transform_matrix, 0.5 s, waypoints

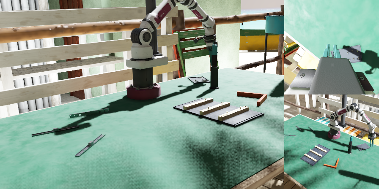R -6 518 87, -2 18 -98, 59 -80 -16, 11. Camera 1165 -850 396, -78 56 -26, 60 80 -5
matrix: 0.811 0.585 -0.020 -0.006 0.579 -0.796 0.177 0.518 0.087 -0.156 -0.984 0.087; gripper: 0.011

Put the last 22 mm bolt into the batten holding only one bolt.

matrix: 0.634 0.773 -0.007 -0.106 0.756 -0.618 0.216 0.498 0.163 -0.143 -0.976 0.082
